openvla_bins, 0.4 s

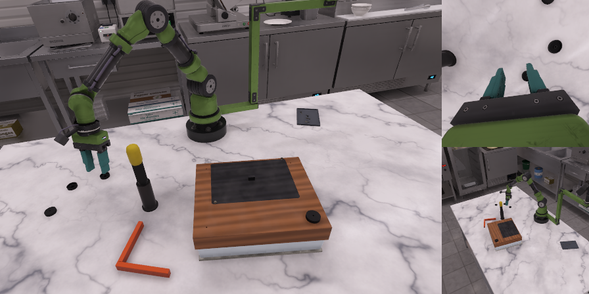R -394 66 832, 1 91 41, -97 -9 24, 46. Camera 592, -5 -81 -58

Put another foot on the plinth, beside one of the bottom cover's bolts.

120 130 158 173 101 103 125
